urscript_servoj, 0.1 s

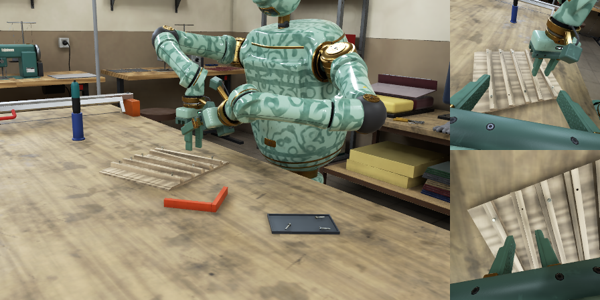R joints 115 11 -111 99 -105 82 -44, 467 -6 72, 0 0 -100, 96 27 0, 33. L joints 71 55 -59 100 -73 70 -83, 525 138 162, 0 -89 -45, -100 0 0, 110. Torso joints 212. Base. Camera 1206 1175 439, -57 -78 -26, -81 58 2
servoj([2.0061, 0.1900, -1.9426, 1.7333, -1.8396, 1.4357, -0.7765]) # right
rq_move(177) # right
servoj([1.2437, 0.9554, -1.0284, 1.7397, -1.2746, 1.2230, -1.4548]) # left
rq_move(0) # left
set_torso([0.212])
set_base([0.000, 0.000, 0.0000])

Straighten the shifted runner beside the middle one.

servoj([1.9685, 0.2089, -1.9759, 1.7318, -1.8724, 1.4001, -0.7728]) # right
